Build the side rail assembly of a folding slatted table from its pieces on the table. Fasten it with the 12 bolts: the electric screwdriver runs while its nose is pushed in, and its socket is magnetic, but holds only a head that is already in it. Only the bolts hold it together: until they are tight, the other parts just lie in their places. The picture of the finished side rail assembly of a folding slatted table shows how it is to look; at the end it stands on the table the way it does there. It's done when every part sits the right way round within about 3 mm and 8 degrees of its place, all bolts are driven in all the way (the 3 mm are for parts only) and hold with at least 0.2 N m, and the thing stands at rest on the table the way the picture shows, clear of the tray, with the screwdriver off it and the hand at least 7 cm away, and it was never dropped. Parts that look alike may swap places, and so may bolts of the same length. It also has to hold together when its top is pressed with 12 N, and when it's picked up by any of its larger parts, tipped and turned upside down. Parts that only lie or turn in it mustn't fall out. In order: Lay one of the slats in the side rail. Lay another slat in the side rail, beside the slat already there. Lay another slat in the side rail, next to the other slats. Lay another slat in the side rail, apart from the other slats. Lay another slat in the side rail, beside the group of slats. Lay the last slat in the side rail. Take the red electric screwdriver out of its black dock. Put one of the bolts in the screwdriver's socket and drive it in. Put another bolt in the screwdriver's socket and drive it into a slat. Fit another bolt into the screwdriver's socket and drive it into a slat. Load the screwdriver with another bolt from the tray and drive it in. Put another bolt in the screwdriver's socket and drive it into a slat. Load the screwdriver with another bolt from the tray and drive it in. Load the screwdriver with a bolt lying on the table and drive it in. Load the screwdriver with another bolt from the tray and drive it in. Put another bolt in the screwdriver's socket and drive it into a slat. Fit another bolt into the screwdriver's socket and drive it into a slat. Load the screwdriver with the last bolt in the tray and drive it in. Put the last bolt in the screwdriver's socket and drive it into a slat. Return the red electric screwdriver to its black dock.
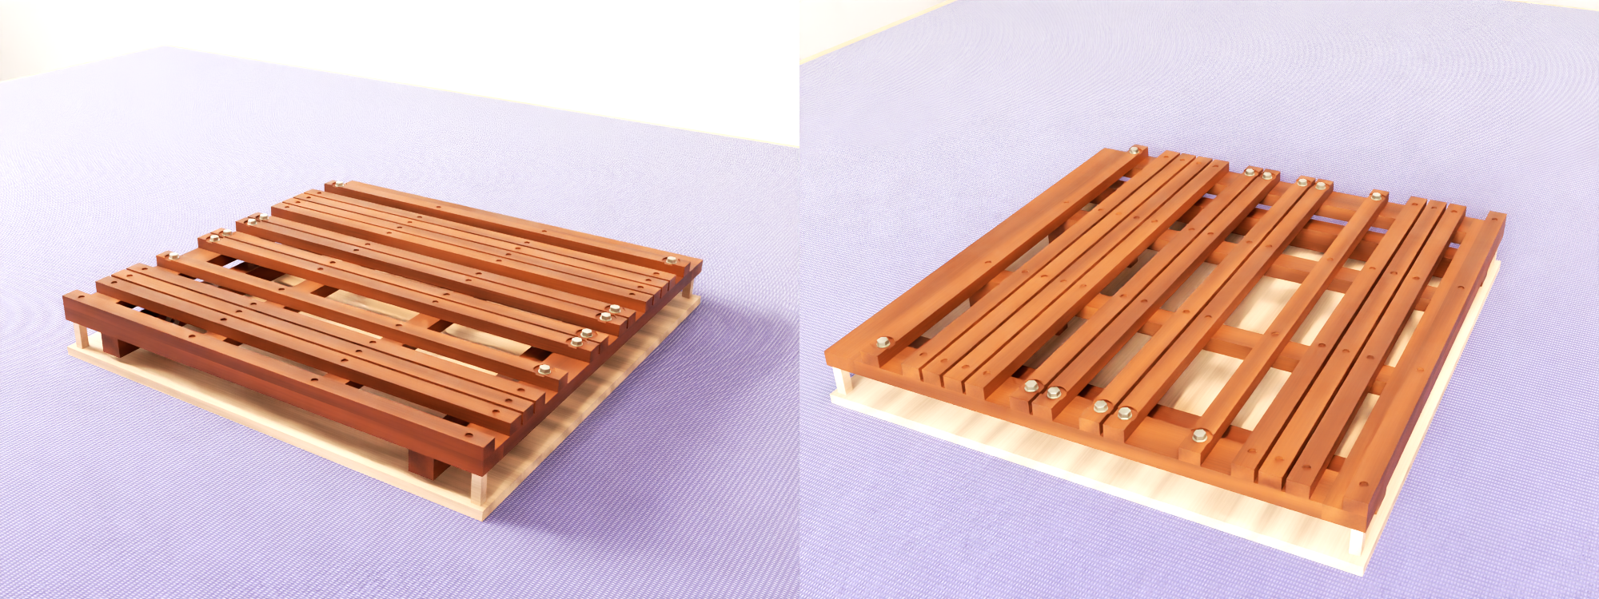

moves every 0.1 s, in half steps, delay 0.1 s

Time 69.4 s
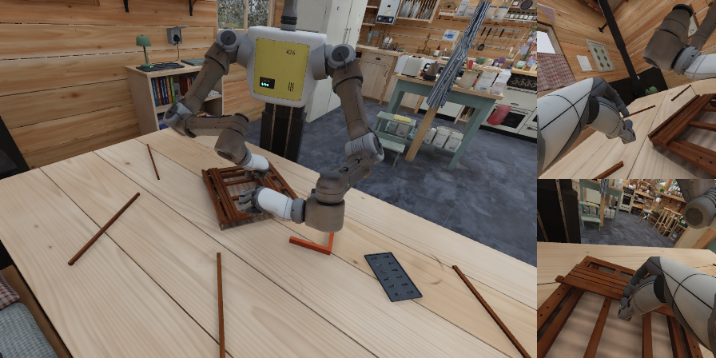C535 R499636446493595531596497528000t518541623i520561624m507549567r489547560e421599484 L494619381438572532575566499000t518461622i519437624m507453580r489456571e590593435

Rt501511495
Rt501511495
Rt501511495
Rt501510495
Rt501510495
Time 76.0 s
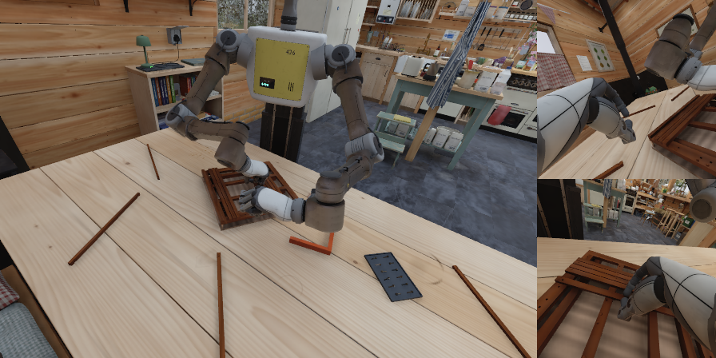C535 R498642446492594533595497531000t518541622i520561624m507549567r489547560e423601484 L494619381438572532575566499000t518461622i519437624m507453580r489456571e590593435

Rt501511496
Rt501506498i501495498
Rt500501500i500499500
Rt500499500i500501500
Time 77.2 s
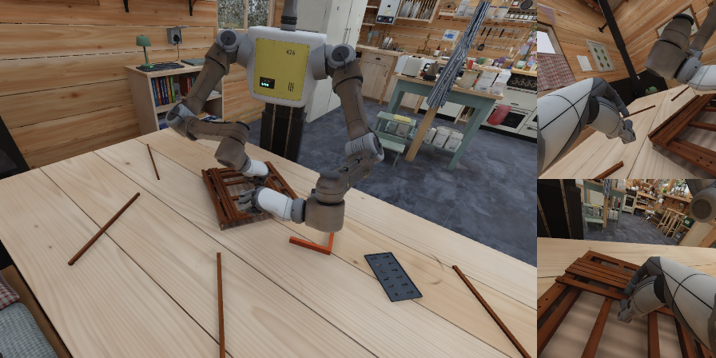C535 R498642446492594533595497531001t518538623i519564624m507546576r489544568e422601484 L494619381438572532575566499000t518461622i519437624m506453580r489456571e590593435

R501496503
Rm500500502r500500502
hold
R499496502
R499494502m500500501
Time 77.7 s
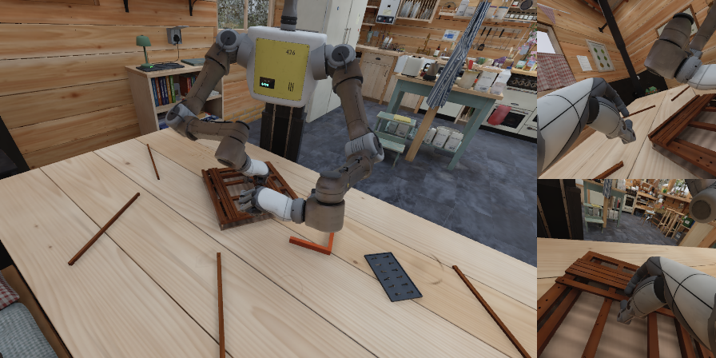C535 R498642446492594533595497531004t517536623i519566624m507547579r489543571e422600484 L494619381438572532575566499000t518461622i519437624m506453580r489456571e590593435

R498490503
R498484503
R501484503
hold
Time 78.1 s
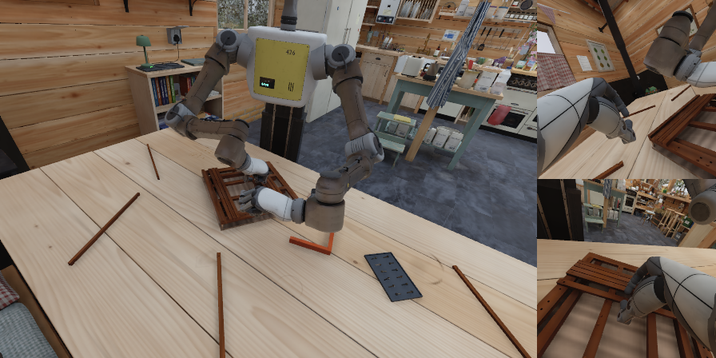C535 R498640447492594533595497531004t517536623i519566624m507547580r489543571e422600484 L494619381438572532575566499000t518461622i519437624m506453580r489456571e590593435

hold
R499498502
hold
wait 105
R498482503
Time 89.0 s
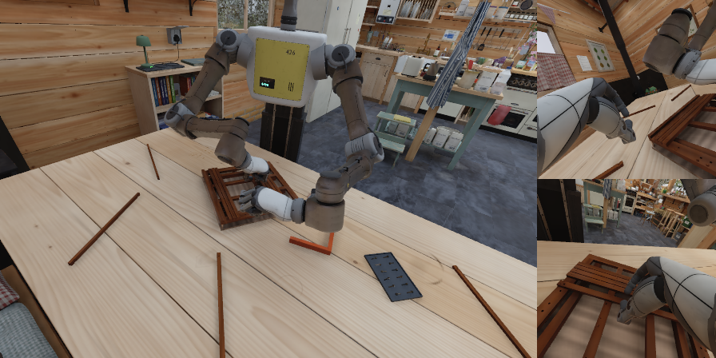C535 R498639447492594533595497531004t517536623i519566624m507547580r489543571e422600484 L494619381438572532575566499000t518461622i519437624m506453580r489456571e590593435

R495464504
R475452511t500499499i499500499
R447450522500498500500
R421462530500496500500t500499500i500501500
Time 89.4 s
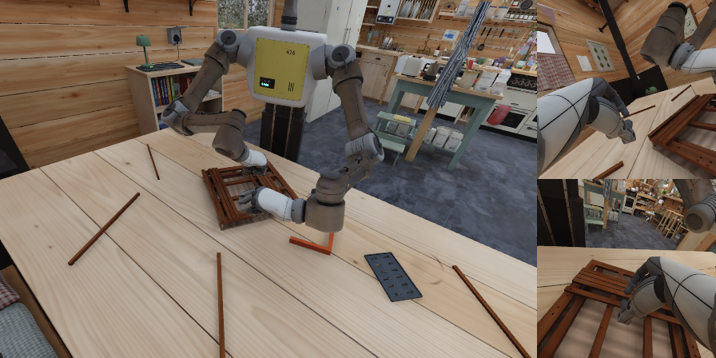C535 R493630448492594532595497531005t517535622i518566624m507547580r489543571e416596485 L494620381438572532575566499000t518461622i519437624m506453580r489456571e590593435

R407478535500496500500t500499500i500501500
R400492538500496500500
R401502541499494502500t500499500e426470549
R401506541499494502500
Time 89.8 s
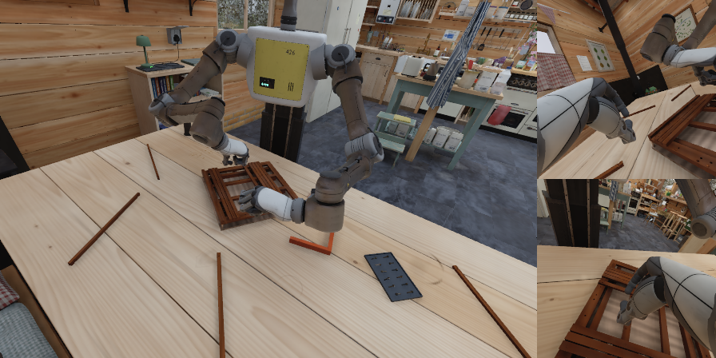C535 R475627455492595531594497534006t517534622i518567624m507547580r489543571e405594492 L494619381438572532575566499000t518461622i519437624m506453580r489456571e590593435

R401506541500494500500i500501500e435468554
R399506540500494500500
R398506542t500499500
R400506543499494502500
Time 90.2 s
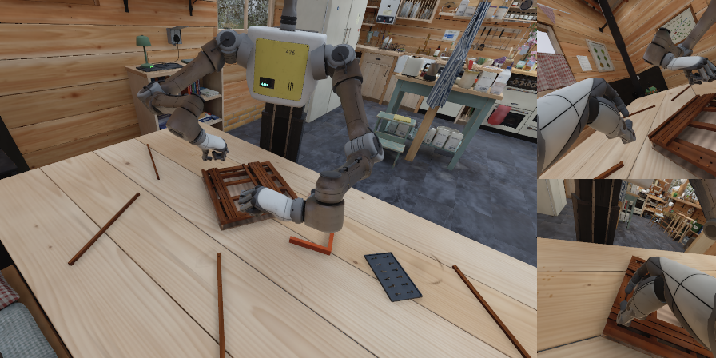C535 R454629463490595529593498538007t517534622i519568624m507547580r489543571e390587505 L494619381438572532575566499000t518461622i519437624m506453580r489456571e590593435

R400506543e454464557
R401506541501494503500
R402506539500494500500t500499500i500501500
R402506539500494500500
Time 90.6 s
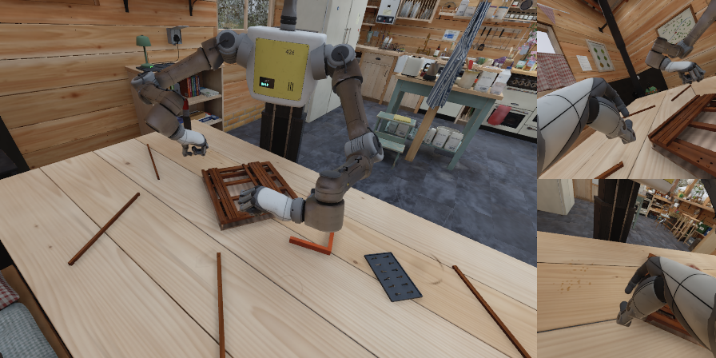C535 R433630471488595528591499541008t517533622i519568624m507547580r489543571e379580518 L494619381438572532575566499000t518461622i519437624m506453580r489456571e590593435

R402504539499494502500e470460550
R402504539499494502500e468442542
R402506539499494502500 Le494492494
R402508539499496502500
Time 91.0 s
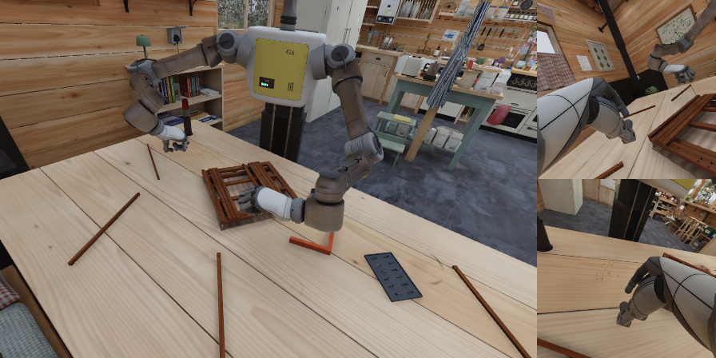C535 R408632480487596526589499545009t517533622i519569624m507547580r489543571e371568533 L493619381438572532575566499000t518461622i519437624m506453580r489456571e590593435

R405510539499496502500e486468536
R406516537499494502500
R410526537499494502500
R429538530499496502500
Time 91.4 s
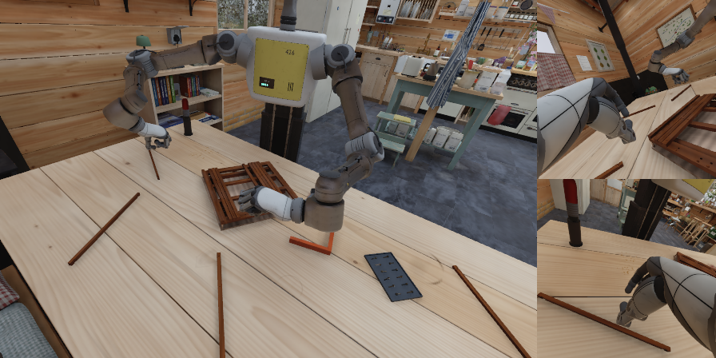C535 R388636487487596525588500548009t517533622i519569624m507547580r489543571e368563541 L493619381438572532575566499000t518461622i519437624m506453580r489456571e590592435

R450546521
R475540511
R494528506
R503516502
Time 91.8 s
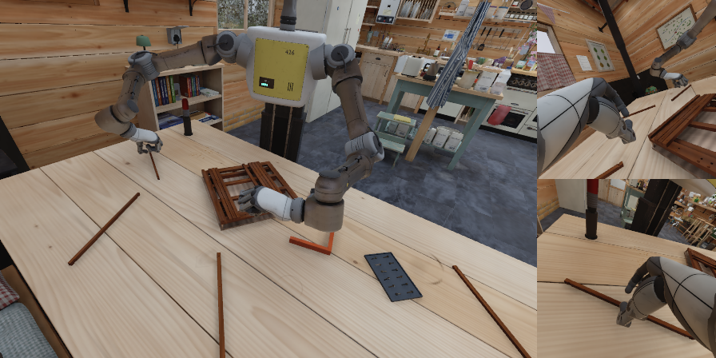C535 R380645490486596525587500549009t517533622i519569624m507547580r489543571e369566542 L493619381438572532575566499000t518461622i519437624m506453580r489456571e590592435

R503510502
R502506501
R502504501
R502502501
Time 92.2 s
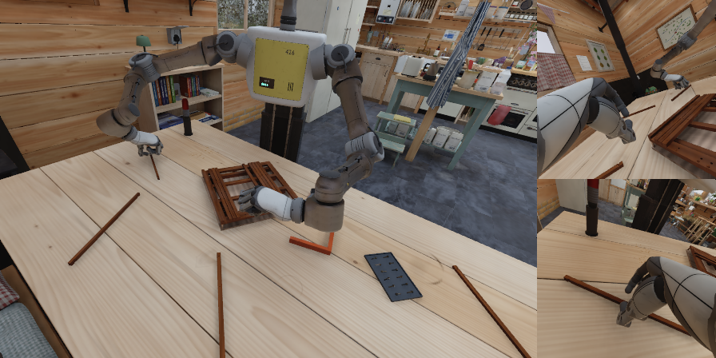C535 R380647490486596525587500549009t517533622i519569624m507547580r489543571e369567542 L493619381438572532575566499000t518461622i519437624m506453580r489456571e590592435

hold
hold
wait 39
R503498502497500501500t499498500i499502500
R506500501496500500500
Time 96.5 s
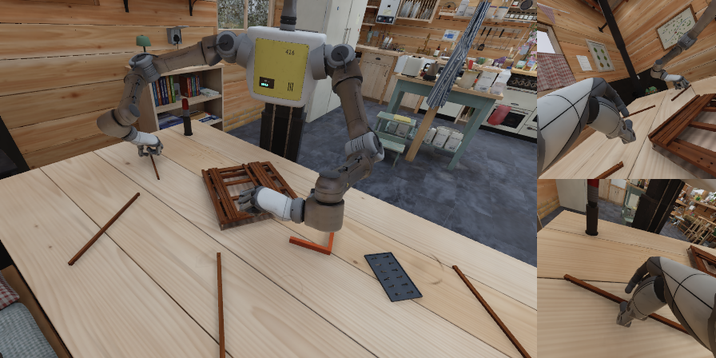C535 R380647490486596524587500549009t517532622i518569624m507547580r489543571e369567542 L493619381438572532575566499000t518461622i519437624m506453580r489456571e590592435

R510502503495500497500t499497500i499503500
R510502503493500496500
R510506503i500502500
R507514504497500498500t500499500
